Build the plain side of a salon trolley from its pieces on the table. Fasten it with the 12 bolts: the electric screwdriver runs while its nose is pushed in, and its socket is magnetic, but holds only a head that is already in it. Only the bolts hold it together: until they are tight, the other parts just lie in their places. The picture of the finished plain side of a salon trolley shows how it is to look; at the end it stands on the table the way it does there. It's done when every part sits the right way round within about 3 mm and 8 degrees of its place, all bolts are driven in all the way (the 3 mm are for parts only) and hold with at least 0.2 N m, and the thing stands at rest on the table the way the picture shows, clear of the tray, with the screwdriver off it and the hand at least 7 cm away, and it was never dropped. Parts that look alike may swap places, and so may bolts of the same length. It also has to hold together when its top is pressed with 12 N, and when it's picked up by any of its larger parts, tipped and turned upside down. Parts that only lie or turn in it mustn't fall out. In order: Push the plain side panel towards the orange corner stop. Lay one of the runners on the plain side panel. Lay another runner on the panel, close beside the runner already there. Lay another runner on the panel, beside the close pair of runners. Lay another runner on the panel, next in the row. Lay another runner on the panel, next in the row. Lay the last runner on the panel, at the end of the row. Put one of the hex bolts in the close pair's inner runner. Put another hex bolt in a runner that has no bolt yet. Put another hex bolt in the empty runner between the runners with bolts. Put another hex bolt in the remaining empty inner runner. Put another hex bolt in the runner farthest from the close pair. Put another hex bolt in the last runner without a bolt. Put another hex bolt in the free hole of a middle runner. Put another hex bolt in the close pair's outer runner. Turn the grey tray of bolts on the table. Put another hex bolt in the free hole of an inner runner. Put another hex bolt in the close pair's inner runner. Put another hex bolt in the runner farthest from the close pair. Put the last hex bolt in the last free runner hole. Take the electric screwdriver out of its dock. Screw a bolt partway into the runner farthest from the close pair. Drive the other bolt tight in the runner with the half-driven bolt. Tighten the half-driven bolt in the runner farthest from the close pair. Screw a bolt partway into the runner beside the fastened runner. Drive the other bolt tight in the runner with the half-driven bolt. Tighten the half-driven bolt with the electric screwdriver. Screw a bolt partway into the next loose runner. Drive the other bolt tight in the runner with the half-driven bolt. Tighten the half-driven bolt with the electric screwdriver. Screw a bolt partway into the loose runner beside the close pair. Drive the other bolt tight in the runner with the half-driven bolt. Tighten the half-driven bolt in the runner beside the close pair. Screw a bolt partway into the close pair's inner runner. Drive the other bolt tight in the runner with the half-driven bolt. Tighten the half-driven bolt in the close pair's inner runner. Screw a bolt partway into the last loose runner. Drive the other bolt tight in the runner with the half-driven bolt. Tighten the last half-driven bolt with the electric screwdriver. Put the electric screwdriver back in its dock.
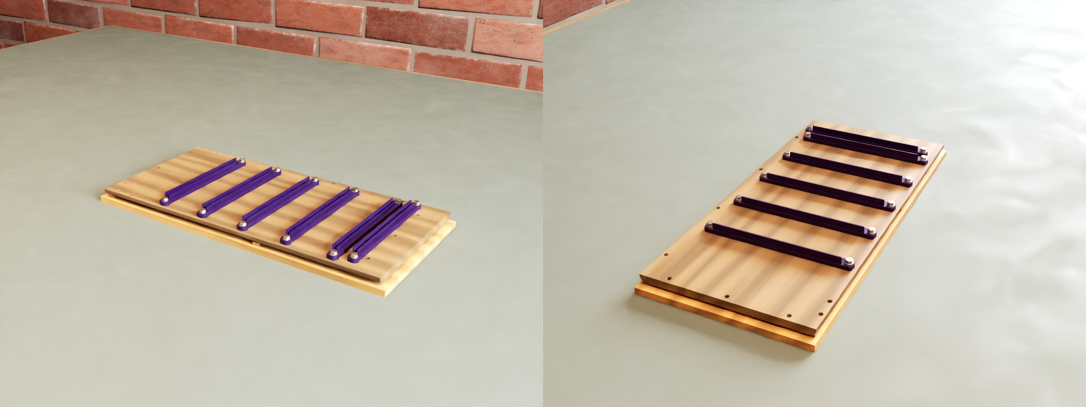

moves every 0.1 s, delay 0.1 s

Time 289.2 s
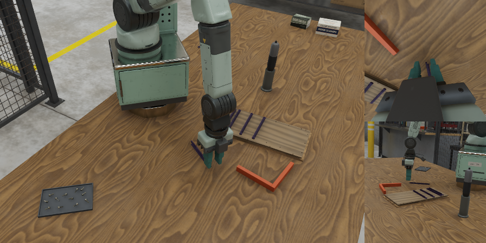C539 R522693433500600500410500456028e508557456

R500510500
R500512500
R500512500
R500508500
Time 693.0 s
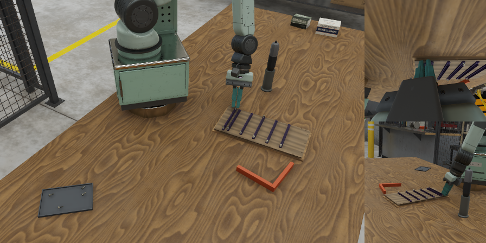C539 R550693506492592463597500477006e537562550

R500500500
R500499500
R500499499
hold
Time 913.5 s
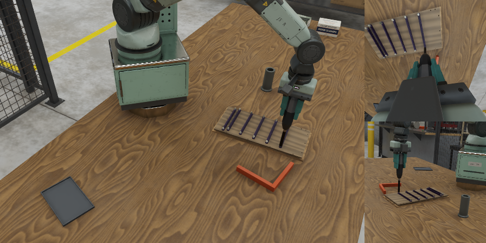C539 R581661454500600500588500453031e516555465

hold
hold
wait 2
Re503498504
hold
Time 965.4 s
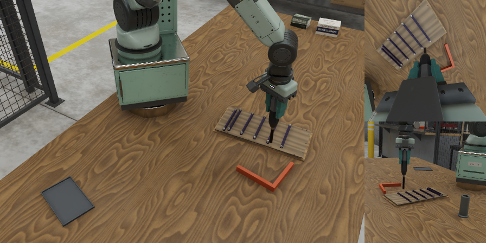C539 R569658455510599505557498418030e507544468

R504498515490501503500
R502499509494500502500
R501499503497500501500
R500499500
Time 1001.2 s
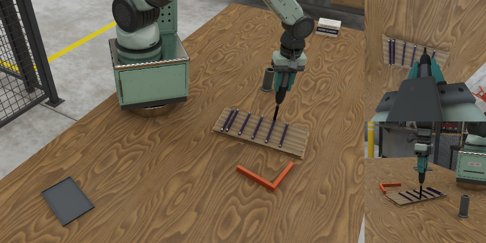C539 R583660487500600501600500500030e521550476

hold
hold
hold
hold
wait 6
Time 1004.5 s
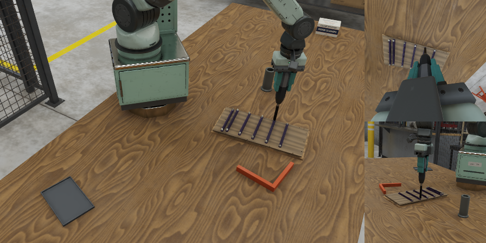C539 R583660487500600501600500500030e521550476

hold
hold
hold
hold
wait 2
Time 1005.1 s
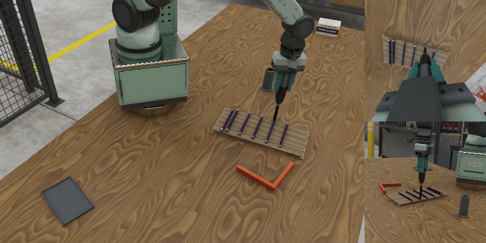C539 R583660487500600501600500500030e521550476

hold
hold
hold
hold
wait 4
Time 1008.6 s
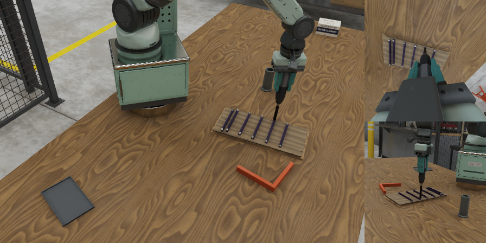C539 R583660487500600501600500500030e521550476

hold
hold
hold
hold
hold
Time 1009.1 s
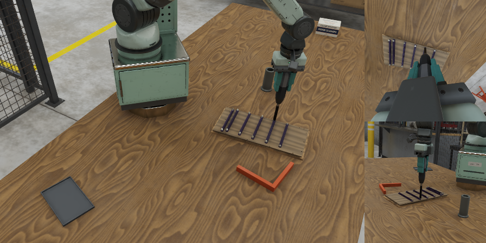C539 R583660487500600501600500500030e521550476

hold
hold
hold
hold
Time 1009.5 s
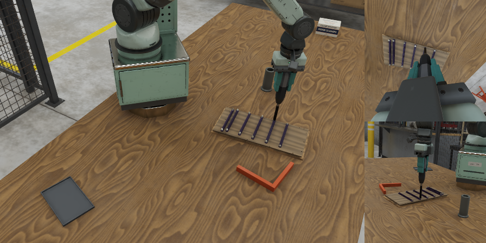C539 R583660487500600501600500500030e521550476

hold
hold
hold
hold
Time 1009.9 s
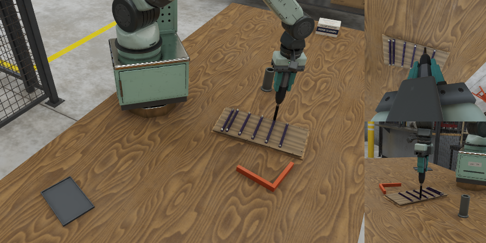C539 R583660487500600501600500500030e521550476

hold
hold
hold
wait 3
R500501500500505501500
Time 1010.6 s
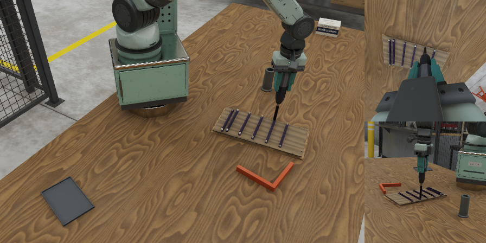C539 R583660487500600501600500500030e521550476

R500501500500511501500
R499501501500515500500
R499501501500515500500
R500501501500515501500
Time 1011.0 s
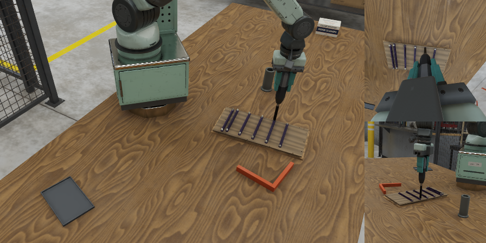C539 R583660487501600501599499484030e521549477

R500501500500515501500
R500501500500514500500
R500501500500514500500
R500500500500509500500
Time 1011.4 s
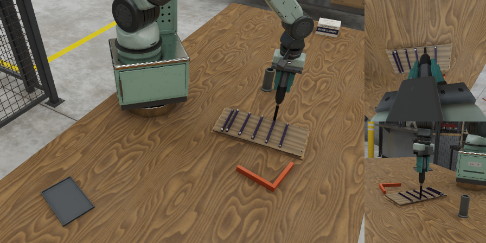C539 R583660488501600501593500463030e521548479

R500500500500504500500
hold
hold
hold
hold
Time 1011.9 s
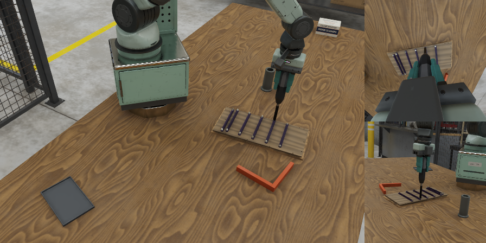C539 R583660488501600501590500457030e522547481

hold
hold
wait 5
R500501500
R500502500
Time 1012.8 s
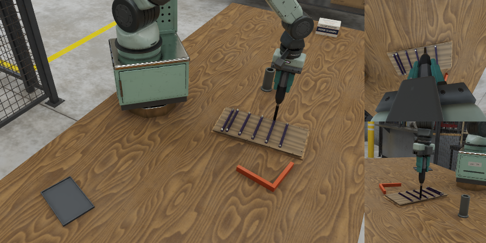C539 R583660488501600501590500457030e522547480

R500503500
R500504500
hold
R500503500
R500503500
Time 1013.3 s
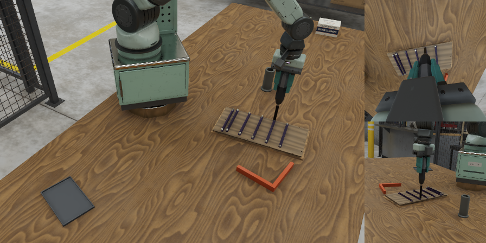C539 R583661488501600501591500458030e522548480

R500504500
hold
R499504500
hold
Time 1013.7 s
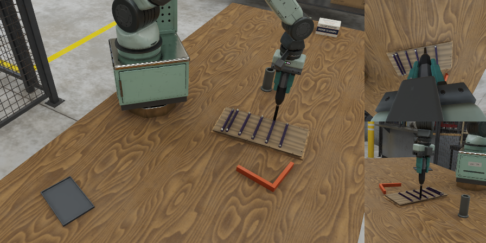C539 R583661488500600501591500458030e522548480

R500504500
hold
hold
R499504500
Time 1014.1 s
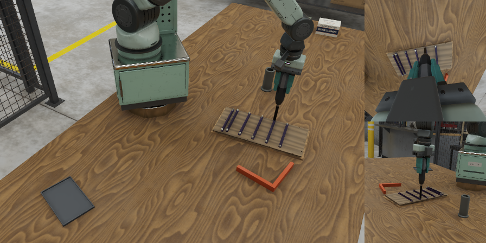C539 R583661488500600501591500458030e522548480

hold
R500504500
R500504500
hold
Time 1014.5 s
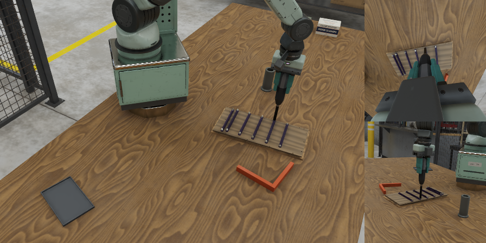C539 R583661488501600501591500458030e522548480

hold
hold
R500504500
R500505500
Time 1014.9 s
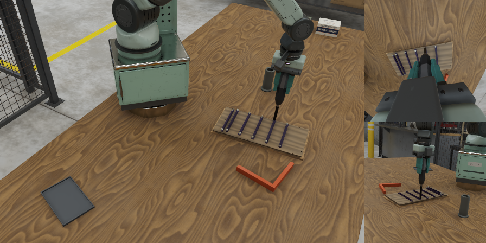C539 R583661488500600501591500458030e522548480

hold
hold
R499504500
hold
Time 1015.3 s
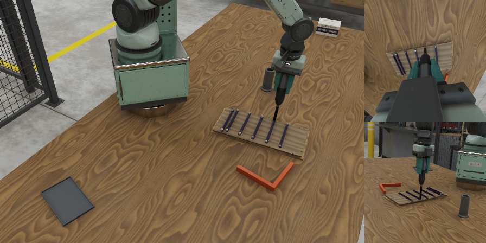C539 R583662488500600501591500458030e523548480

hold
R500504500
hold
hold
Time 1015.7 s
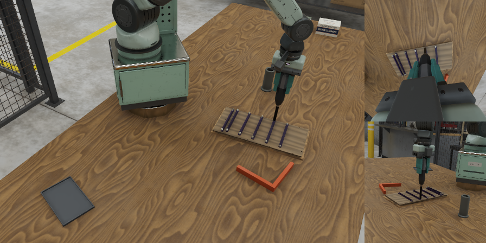C539 R583662488501600501591500458030e522548480

hold
hold
hold
hold
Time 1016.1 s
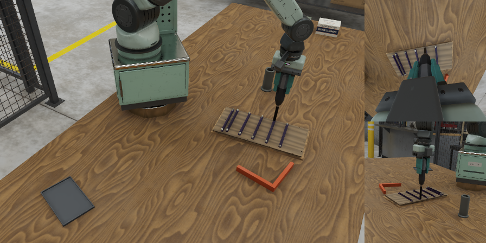C539 R583662488500600501591500458030e523548480

hold
R499504500
hold
R500504500
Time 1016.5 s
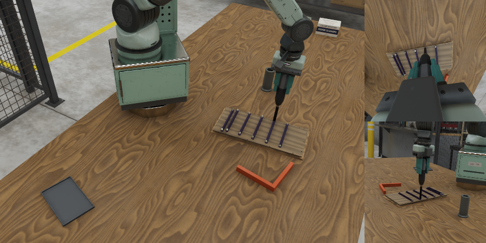C539 R583662488501600501591500458030e523548480

hold
hold
R499505500
hold
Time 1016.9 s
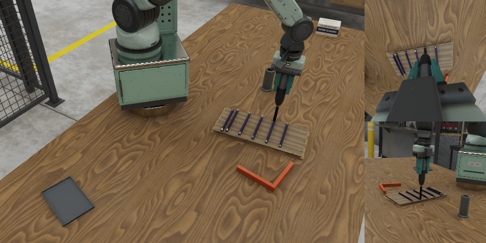C539 R583662488500600501591500458030e523549480

hold
R500504500
hold
hold
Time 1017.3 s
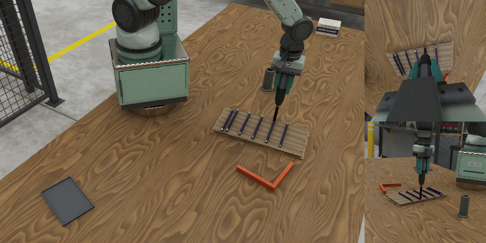C539 R583662488500600501591500458030e523549480

R499505500
hold
hold
R500504500
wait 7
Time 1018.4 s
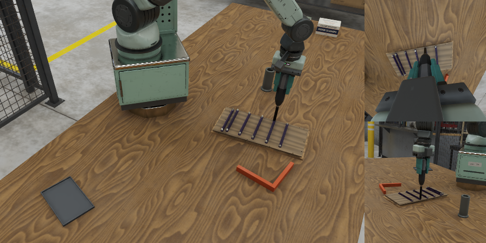C539 R583662488500600501591500458030e523549480

hold
hold
hold
hold
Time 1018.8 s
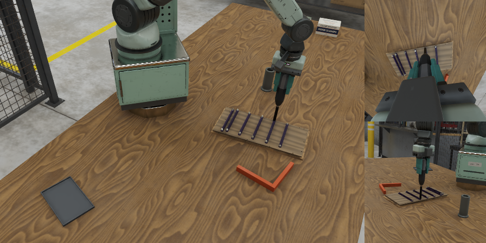C539 R583662488500600501591500458030e523549480

hold
hold
hold
hold
hold
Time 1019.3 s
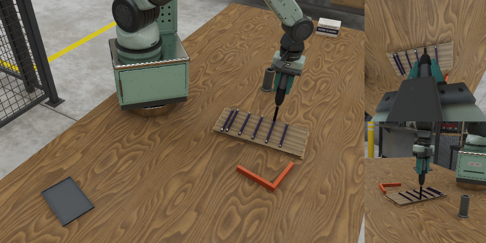C539 R583662488500600501591500458030e523549480

hold
hold
hold
hold
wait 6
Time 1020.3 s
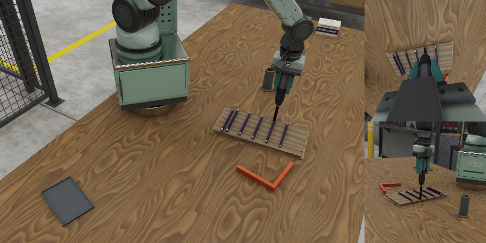C539 R583662488500600501591500458030e523549480

hold
hold
hold
hold
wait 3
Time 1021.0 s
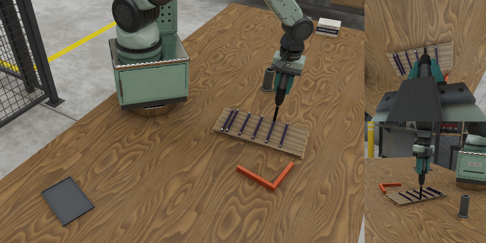C539 R583662488500600501591500458030e523549480

hold
hold
hold
hold
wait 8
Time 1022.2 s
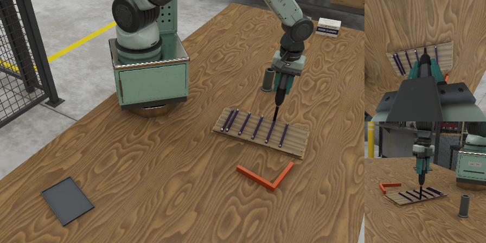C539 R583662488500600501591500458030e523549480

hold
hold
hold
hold
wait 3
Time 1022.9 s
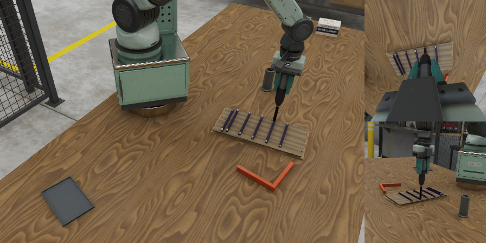C539 R583662488500600501591500458030e523549480

hold
hold
hold
hold
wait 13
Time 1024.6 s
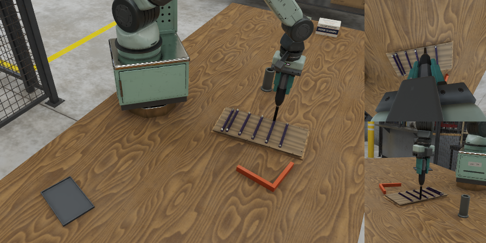C539 R583662488500600501591500458030e523549480

hold
hold
hold
hold
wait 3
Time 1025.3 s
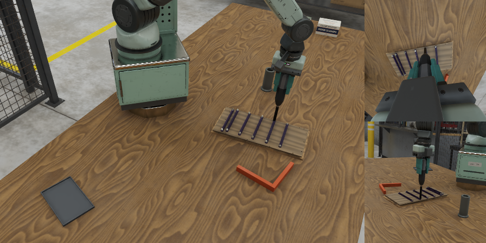C539 R583662488500600501591500458030e523549480

hold
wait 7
R495504501500500496500
R488504501499500491500
R482504502499500486500
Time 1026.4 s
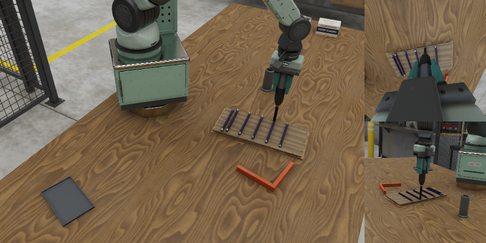C539 R582662488505600500590496457030e522547481

R478505502499500483500
R477507502498500482500
R477508503498500482500
R481506502499500486500
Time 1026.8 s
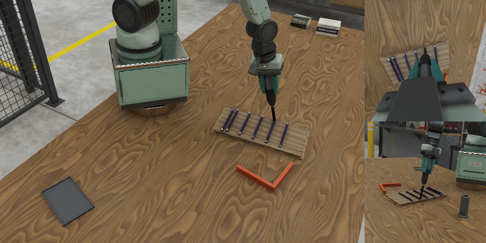C539 R573664488532595498586470458030e515537488

R489504502499500493500
R495503501
R497502501500500501500
R498500500
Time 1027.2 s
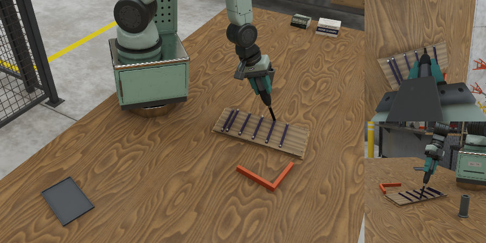C539 R569664489544590497581459458030e519535504

R499497500
R502494501500500504500
R507490500500500506500
R508488496501500508500
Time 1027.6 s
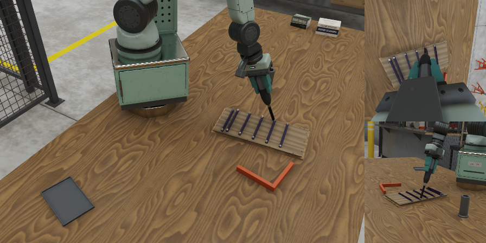C539 R569663489540592497583463458030e517534502

R506489490501500509500
R501491477501500510500
R495491462501500512500
R492491453501500513500
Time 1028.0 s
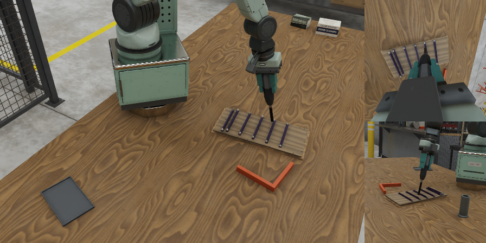C539 R570659482525597498588477458030e508535482

R491493451502500514500
R493496459502500514500
R499498475501500511500
R503499488500500507500
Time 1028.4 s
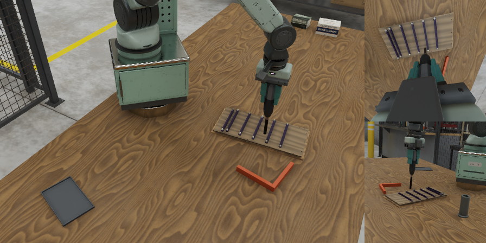C539 R567656463504600501590497457030e502543464

hold
hold
R500499500
hold
Re509491517
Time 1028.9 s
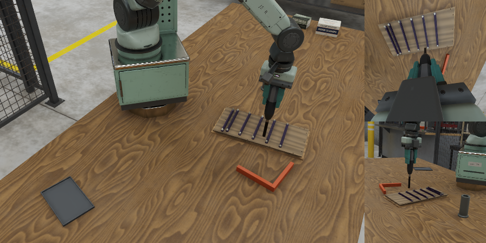C539 R568656462500600501590500457030e504546463

hold
hold
hold
hold
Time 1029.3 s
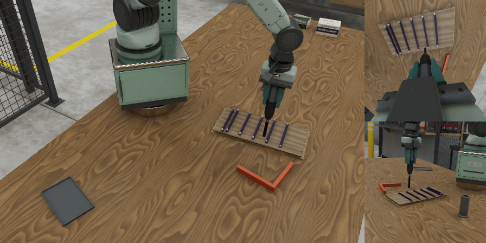C539 R568656462500600501590500457030e506544467

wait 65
R502500498
R505503496
R506505495
R505505496
R504504497
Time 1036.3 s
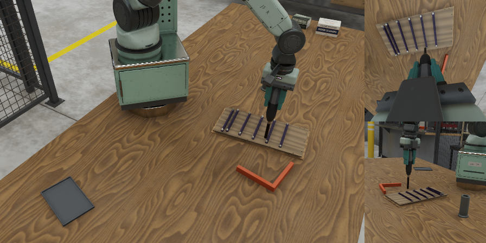C539 R569658460500600501590500457030e508546466

R501505499
R500505500
R500505500
R500505500
